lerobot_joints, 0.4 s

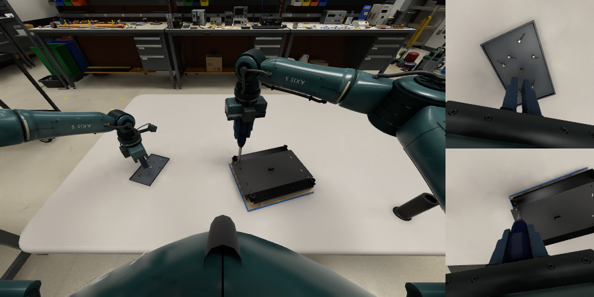R joints 93 20 -89 80 -87 92 51, 513 -64 961, -1 1 -100, 17 -99 -1, 29. L joints 95 45 -123 80 -81 62 -22, 517 316 800, 0 0 -100, -80 -60 0, 9. Torso joints 366. Base. Head 0 45. Camera 111 0 1296, 71 0 -71, 0 -100 0
{"right_j1.pos": 92.9, "right_j2.pos": 19.8, "right_j3.pos": -89.1, "right_j4.pos": 80.0, "right_j5.pos": -87.4, "right_j6.pos": 92.2, "right_j7.pos": 50.7, "right_grip.pos": 26, "left_j1.pos": 94.5, "left_j2.pos": 45.3, "left_j3.pos": -122.9, "left_j4.pos": 79.8, "left_j5.pos": -80.6, "left_j6.pos": 61.6, "left_j7.pos": -21.7, "left_grip.pos": 8, "t1.pos": 365.7, "forward.pos": 0.0, "left.pos": 0.0, "turn_left.pos": 0.0, "pan.pos": 0.0, "tilt.pos": 45.0}

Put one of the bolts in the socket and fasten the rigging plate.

{"right_j1.pos": 92.5, "right_j2.pos": 19.9, "right_j3.pos": -89.3, "right_j4.pos": 80.3, "right_j5.pos": -87.7, "right_j6.pos": 91.9, "right_j7.pos": 50.9, "right_grip.pos": 0, "left_j1.pos": 94.5, "left_j2.pos": 45.3, "left_j3.pos": -122.8, "left_j4.pos": 79.7, "left_j5.pos": -80.6, "left_j6.pos": 61.6, "left_j7.pos": -21.7, "left_grip.pos": 9, "t1.pos": 365.8, "forward.pos": 0.0, "left.pos": -0.2, "turn_left.pos": 0.0, "pan.pos": 0.1, "tilt.pos": 45.0}
